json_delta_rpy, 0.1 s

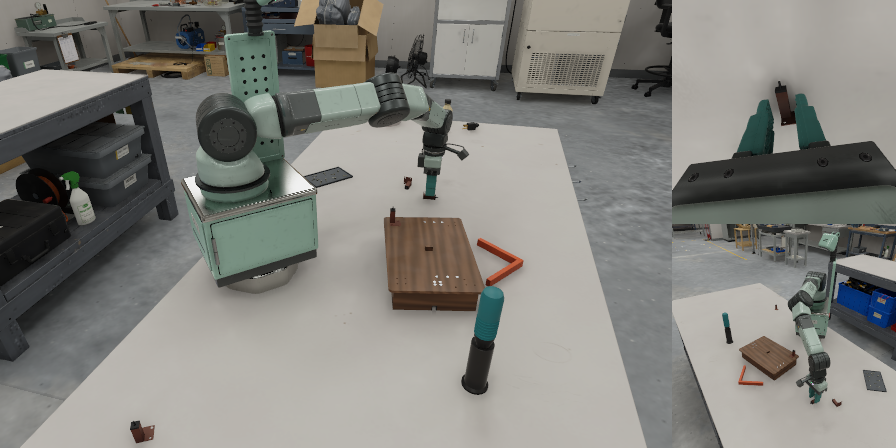R -89 605 33, 0 0 -100, 74 -67 0, 28. Camera 920 -245 697, -76 39 -52, 46 89 -2

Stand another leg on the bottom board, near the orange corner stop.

{"arm": {"position": {"x": 0.4, "y": -0.1, "z": -6.0}}}
